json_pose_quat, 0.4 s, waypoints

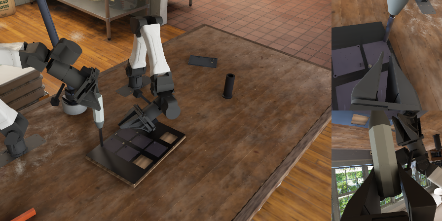R 276 -88 202, 56 56 -61, -70 71 0, 34. L 303 -11 87, -30 -81 -50, -94 34 1, 12. Camera 1034 -653 883, -51 62 -60, 75 66 4
{"right": {"position": [0.276, -0.088, 0.202], "rotation": [0.409, -0.342, 0.829, 0.169], "gripper": 0.034}, "left": {"position": [0.303, -0.011, 0.087], "rotation": [0.411, 0.498, -0.708, 0.284], "gripper": 0.012}}

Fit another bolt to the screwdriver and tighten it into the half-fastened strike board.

{"right": {"position": [0.276, -0.087, 0.201], "gripper": 0.024}}
